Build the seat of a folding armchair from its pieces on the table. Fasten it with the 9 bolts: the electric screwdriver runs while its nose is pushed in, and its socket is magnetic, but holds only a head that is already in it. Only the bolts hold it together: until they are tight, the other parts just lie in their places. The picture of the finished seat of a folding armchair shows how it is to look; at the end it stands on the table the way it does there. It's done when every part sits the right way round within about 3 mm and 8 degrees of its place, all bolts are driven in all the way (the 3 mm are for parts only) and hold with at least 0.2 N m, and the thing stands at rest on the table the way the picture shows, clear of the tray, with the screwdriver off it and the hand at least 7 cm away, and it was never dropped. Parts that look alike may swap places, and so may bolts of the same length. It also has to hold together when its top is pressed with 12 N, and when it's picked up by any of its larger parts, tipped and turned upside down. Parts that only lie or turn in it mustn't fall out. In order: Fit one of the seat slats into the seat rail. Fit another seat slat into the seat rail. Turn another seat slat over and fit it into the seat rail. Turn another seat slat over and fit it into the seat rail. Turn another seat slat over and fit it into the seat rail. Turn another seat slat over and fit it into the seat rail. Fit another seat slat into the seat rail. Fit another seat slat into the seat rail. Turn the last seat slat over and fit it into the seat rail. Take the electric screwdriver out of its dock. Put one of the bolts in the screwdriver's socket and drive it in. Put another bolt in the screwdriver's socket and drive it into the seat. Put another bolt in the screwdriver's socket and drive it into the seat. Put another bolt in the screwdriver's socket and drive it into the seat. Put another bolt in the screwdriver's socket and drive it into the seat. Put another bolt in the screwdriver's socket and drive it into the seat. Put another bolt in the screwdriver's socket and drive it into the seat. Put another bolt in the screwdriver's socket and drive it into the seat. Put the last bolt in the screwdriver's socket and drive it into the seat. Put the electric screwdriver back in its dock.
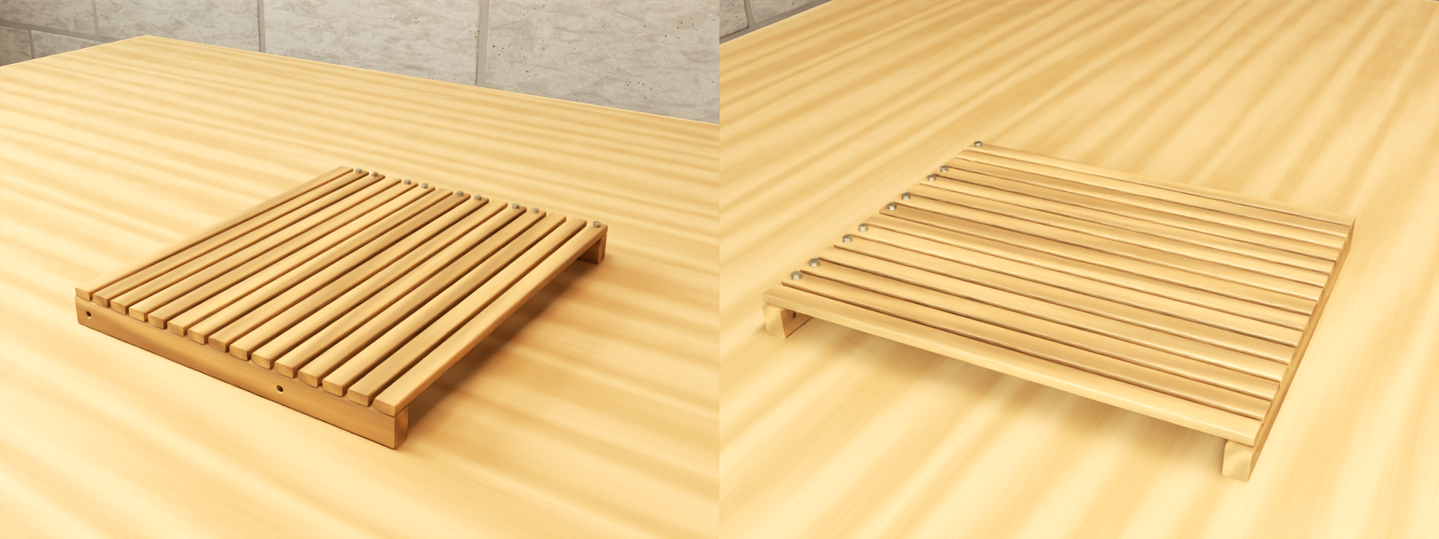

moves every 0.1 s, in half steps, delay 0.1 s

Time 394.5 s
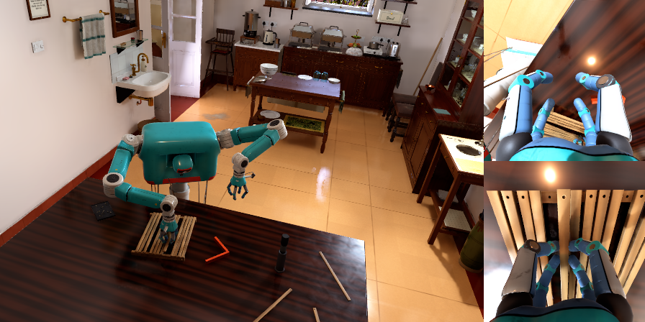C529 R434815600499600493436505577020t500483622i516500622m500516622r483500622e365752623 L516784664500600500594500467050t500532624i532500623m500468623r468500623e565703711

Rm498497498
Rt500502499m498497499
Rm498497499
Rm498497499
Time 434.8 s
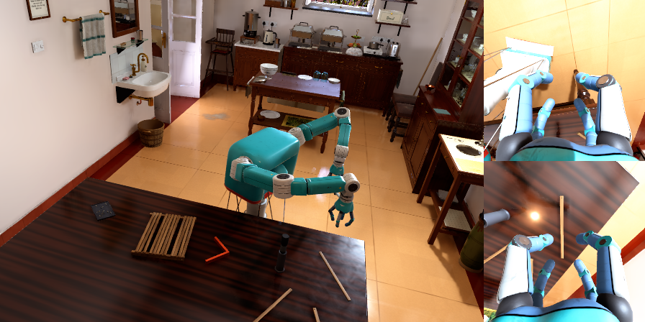C529 R635759589500600501586500450050t500469623i532500623m500532623r468500623e563717591 L660784711501600500596500529050t500532624i532500623m500468623r468500623e672704778

hold
hold
hold
hold
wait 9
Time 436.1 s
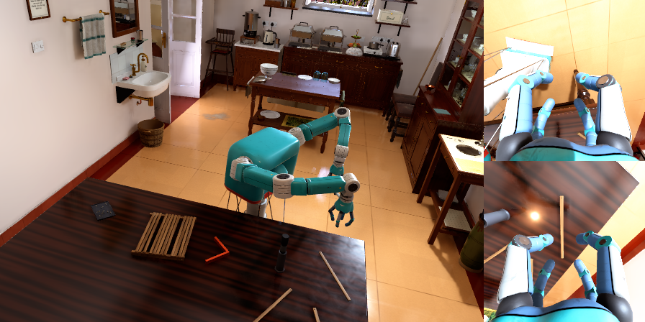C529 R635759589500600501586500450050t500469623i532500623m500532623r468500623e563717591 L660784711501600500596500529050t500532624i532500623m500468623r468500623e672704778

hold
hold
hold
hold
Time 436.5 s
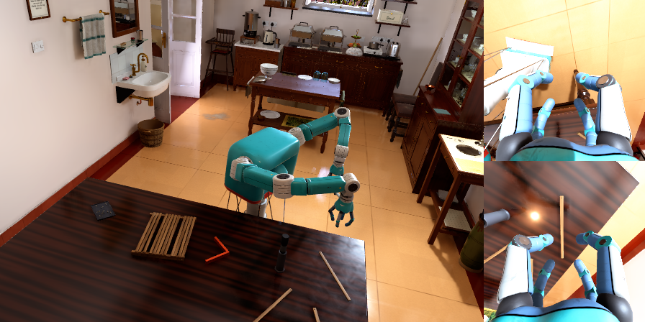C529 R635759589500600501586500450050t500469623i532500623m500532623r468500623e563717591 L660784711501600500596500529050t500532624i532500623m500468623r468500623e672704778

hold
hold
hold
hold
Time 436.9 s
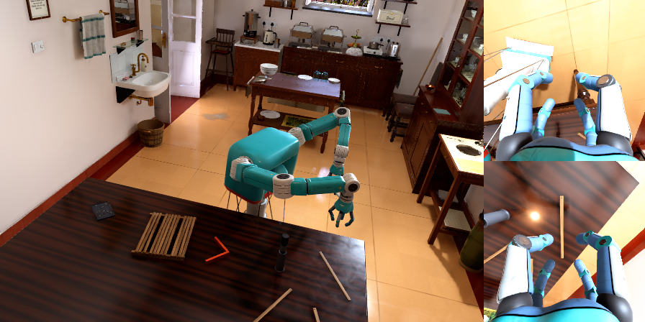C529 R635759589500600501586500450050t500469623i532500623m500532623r468500623e563717591 L660784711501600500596500529050t500532624i532500623m500468623r468500623e672704778

hold
hold
hold
hold
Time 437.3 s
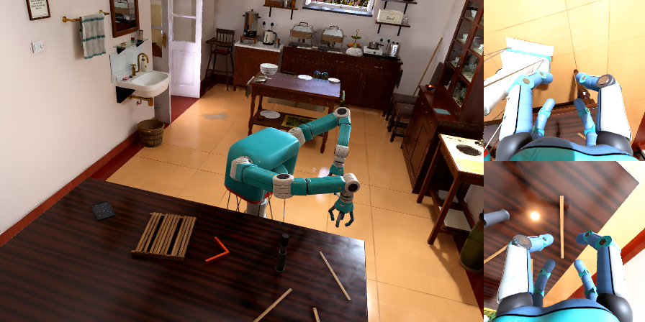C529 R635759589500600501586500450050t500469623i532500623m500532623r468500623e563717591 L660784711501600500596500529050t500532624i532500623m500468623r468500623e672704778

hold
hold
hold
hold
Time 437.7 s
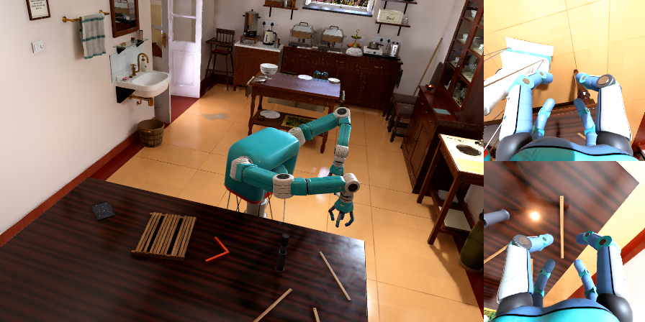C529 R635759589500600501586500450050t500469623i532500623m500532623r468500623e563717591 L660784711501600500596500529050t500532624i532500623m500468623r468500623e672704778

hold
hold
hold
hold
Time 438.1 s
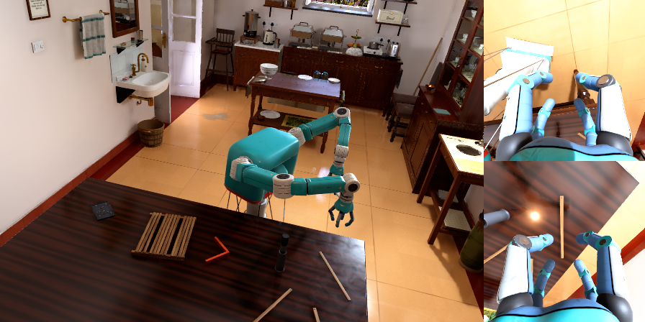C529 R635759589500600501586500450050t500469623i532500623m500532623r468500623e563717591 L660784711501600500596500529050t500532624i532500623m500468623r468500623e672704778

hold
hold
hold
hold
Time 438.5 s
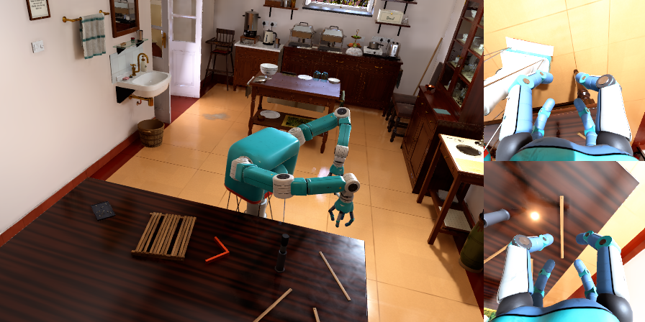C529 R635759589500600501586500450050t500469623i532500623m500532623r468500623e563717591 L660784711501600500596500529050t500532624i532500623m500468623r468500623e672704778

hold
hold
hold
hold
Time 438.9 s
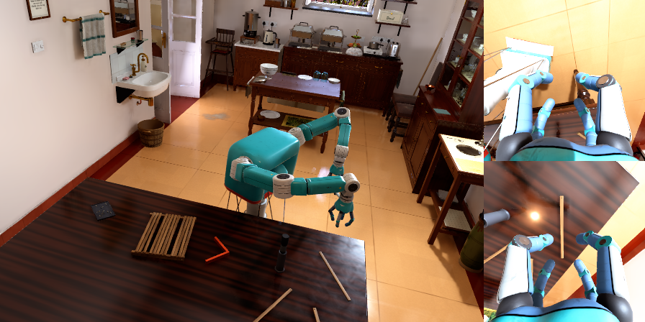C529 R635759589500600501586500450050t500469623i532500623m500532623r468500623e563717591 L660784711501600500596500529050t500532624i532500623m500468623r468500623e672704778

hold
hold
hold
hold
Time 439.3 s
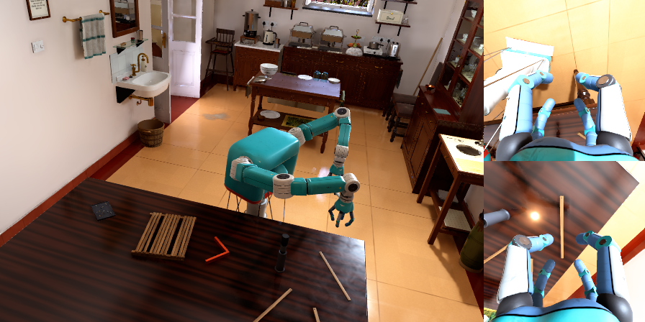C529 R635759589500600501586500450050t500469623i532500623m500532623r468500623e563717591 L660784711501600500596500529050t500532624i532500623m500468623r468500623e672704778

hold
hold
hold
hold
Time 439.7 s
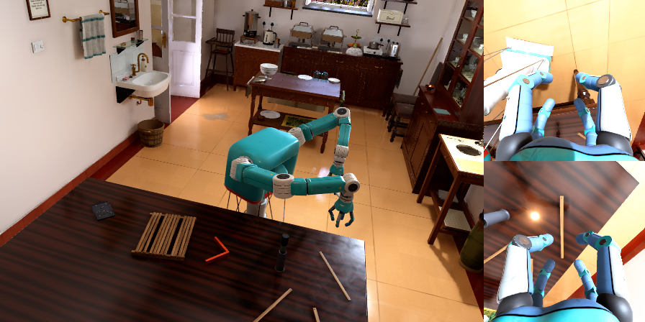C529 R635759589500600501586500450050t500469623i532500623m500532623r468500623e563717591 L660784711501600500596500529050t500532624i532500623m500468623r468500623e672704778

hold
hold
hold
R499506501
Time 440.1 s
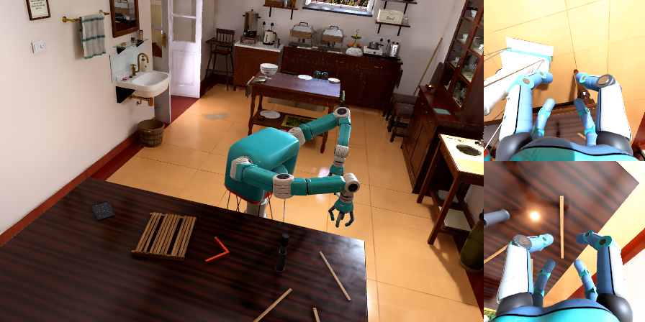C529 R635759589500600501586500450050t500469623i532500623m500532623r468500623e563717591 L660784711501600500596500529050t500532624i532500623m500468623r468500623e672704778

R497526500
R494552500
R496578501
R496592501
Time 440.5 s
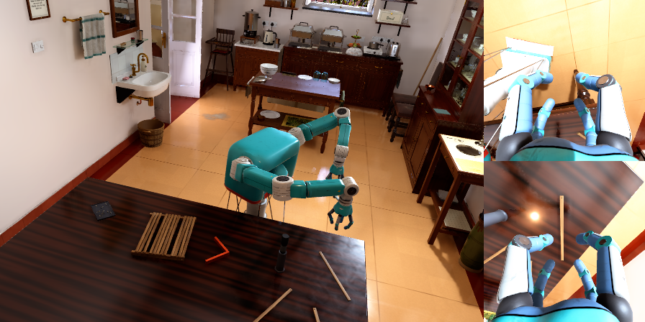C529 R634766589500600501586500450050t500469623i532500623m500532623r468500623e562720590 L660784711501600500596500529050t500532624i532500623m500468623r468500623e672704778

R496596498
R494596497e495544491
R494598497
R494596497499500499500
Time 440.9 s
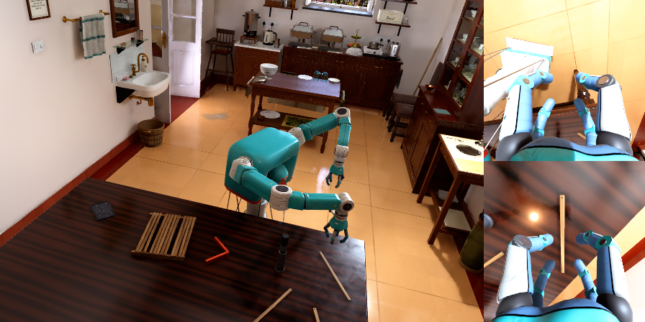C529 R634787588500600501586501449050t500469623i532500623m500532623r468500623e561731587 L660784711501600500596500529050t500532624i532500623m500468623r468500623e672703778

R494600497
R494592497
R495578494
R497560497
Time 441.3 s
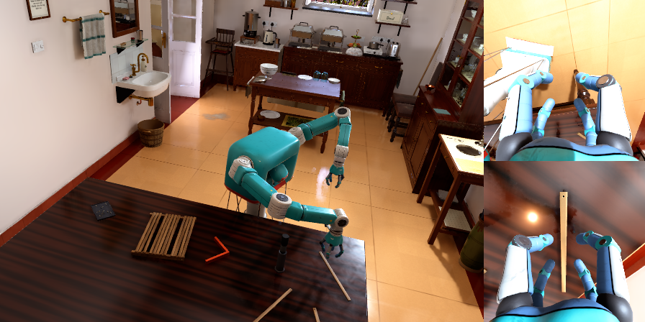C529 R633809587500600501586500449050t500469623i532500623m500532623r468500623e561742587 L660784711500600500596500529050t500532624i532500623m500468623r468500623e672703778

R499542501e504520504
R500530503
R499524501
R496516501
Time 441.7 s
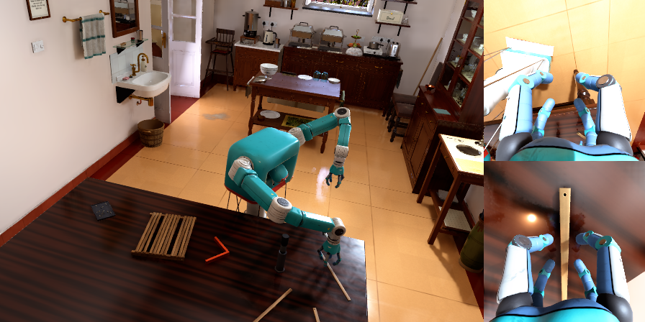C529 R633820587501600501586500449050t500469623i532500623m500532623r468500623e562748589 L660784711501600500596500529050t500532624i532500623m500468623r468500623e672704778

R496506501
hold
hold
hold
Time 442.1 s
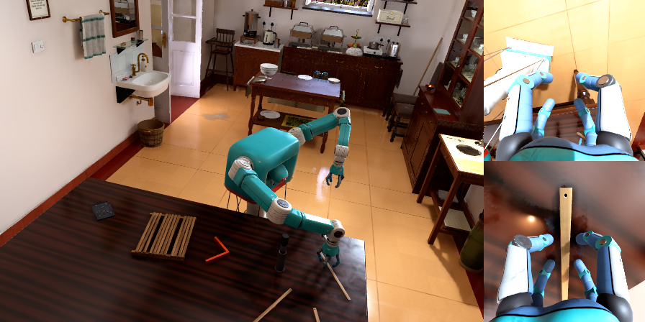C529 R632823587501600501586500449050t500469623i532500623m500532623r468500623e562750589 L660784711501600500596500529050t500532624i532500623m500468623r468500623e671704778

hold
hold
hold
R500498500
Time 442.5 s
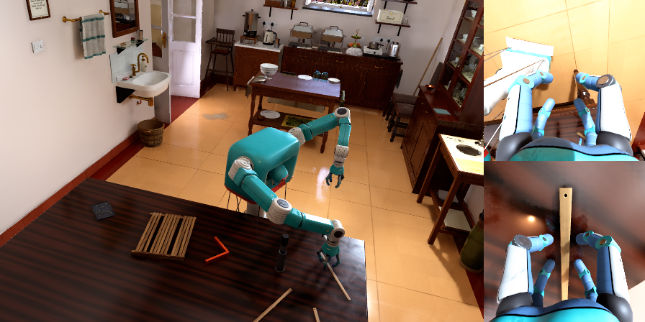C529 R632823587501600501586500449050t500469623i532500623m500532623r468500623e562750589 L660784711501600500596500529050t500532624i532500623m500468623r468500623e671704778

R500500500
R499500501
R499500501t500504500i495500500m500495500r505500500
Rt500511500i488500500m500488500r512500500
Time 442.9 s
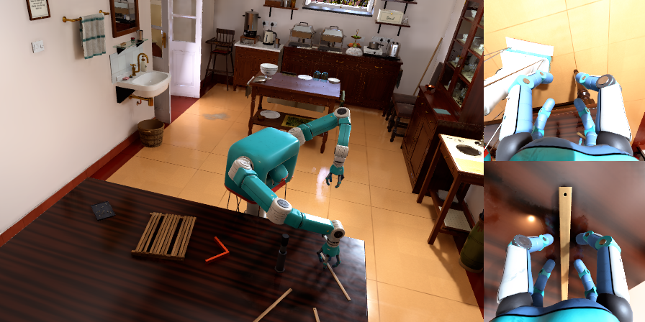C529 R632823587501600500586500449050t500469623i532500623m500532623r468500623e562750589 L660784711501600500596500529050t500532624i532500623m500468623r468500623e671704778

Ri488500500m500488500
Rt500511501i488500500m500488500r512500500
Rt500502500i498500499m500497499r503500499
Rt500506497i490500496m500490496r510500496
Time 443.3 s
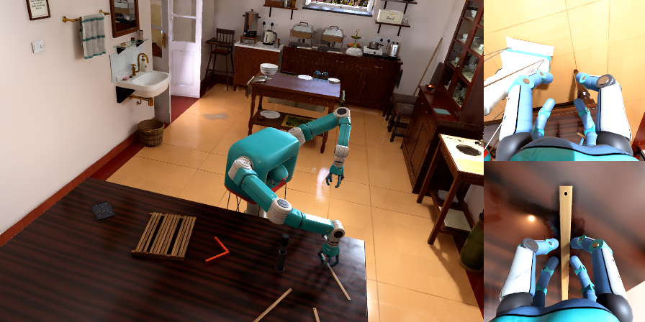C529 R632823587501600500586500449027t500480623i520500623m500520623r478500623e562750589 L660784711501600500596500529050t500532624i532500623m500468623r468500623e671704778

Rt500513493i481500490m500481490r520500490
R499496501t500518491i474500485m500474485r526500486
R499496501i478500487r523500487
R499498501
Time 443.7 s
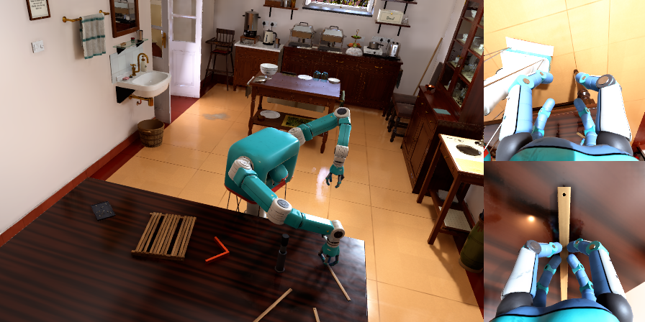C529 R632824587501600501586500449015t500486621i515500621m500514621r484500621e562750589 L660784711501600500596500529050t500532624i532500623m500468623r468500623e671704778

R499500501i477500486
hold
hold
hold
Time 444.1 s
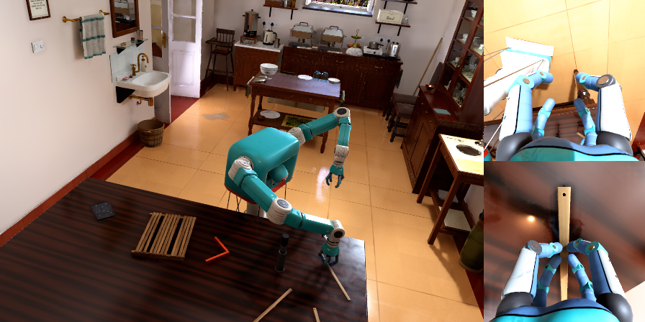C529 R632824587501600501586500449015t500486621i514500622m500514622r484500622e562750589 L660784711501600500596500529050t500532624i532500623m500468623r468500623e671704778

hold
R499498501
hold
hold
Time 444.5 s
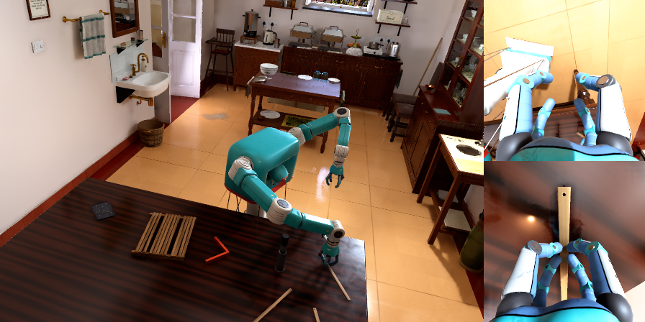C529 R632823587501600501586500449015t500486621i514500622m500514622r484500622e562750589 L660784711501600500596500529050t500532624i532500623m500468623r468500623e672704778

R499500501
hold
hold
hold
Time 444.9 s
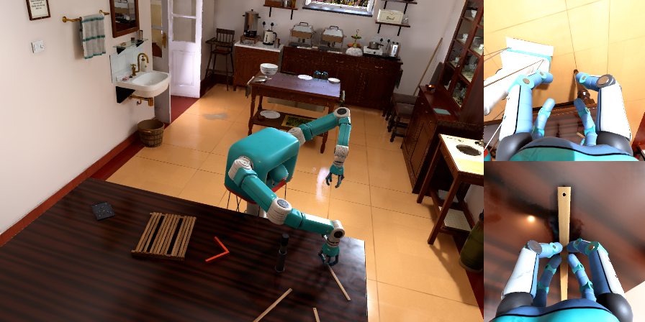C529 R632823587501600501586500449015t500486621i514500622m500514622r484500622e562750589 L660784711501600500596500529050t500532624i532500623m500468623r468500623e672704778

hold
Re481588512
hold
hold
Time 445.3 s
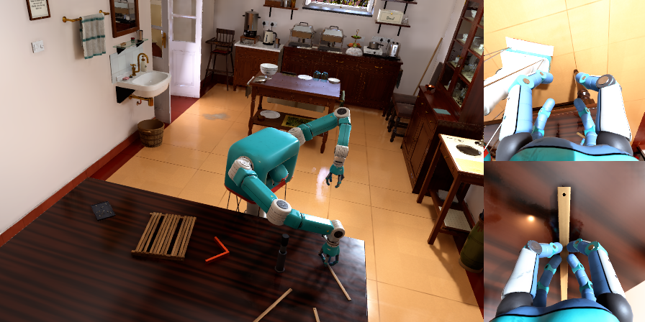C529 R633823587501600500586500450015t500486621i514500622m500514622r484500622e561755590 L660784711501600500596500529050t500532624i532500623m500468623r468500623e671704778

hold
hold
hold
hold
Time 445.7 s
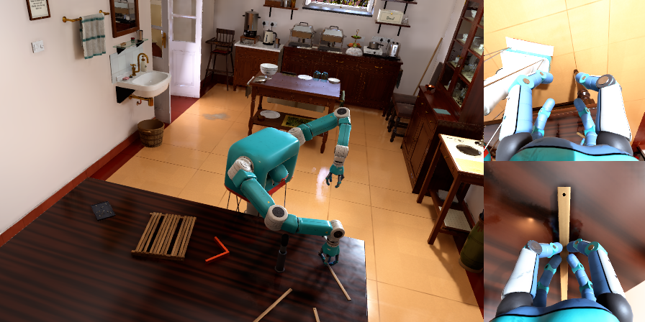C529 R633823587501600501586500450014t500486621i514500622m500514622r484500622e560761591 L660784711501600500596500529050t500532624i532500623m500468623r468500623e671704778

hold
hold
hold
hold
